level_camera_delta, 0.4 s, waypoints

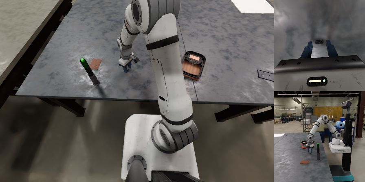R -68 632 528, 0 100 0, -56 0 -83, 41. Base. Camera 658, 0 88 48, 100 0 0

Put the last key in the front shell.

R497510503500500500500 B500500500
